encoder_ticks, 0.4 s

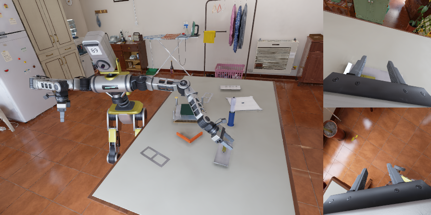R joints 121 52 -99 122 -80 104 -53, 372 -234 275, 15 -26 -95, -86 -50 0, 56. L joints 69 84 -96 63 -140 44 88, 377 792 80, 22 75 -62, 96 -28 0, 60. Torso joints 356. Base. Camera 1241 563 873, -84 -16 -52, -13 99 -9
3424,2635,921,3436,1143,3230,1449,56,2830,3002,954,2770,460,2551,3053,60,356,0,0,2048

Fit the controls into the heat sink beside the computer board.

3424,2634,921,3436,1143,3230,1449,56,2820,2985,951,2744,465,2533,3054,60,356,0,0,2048
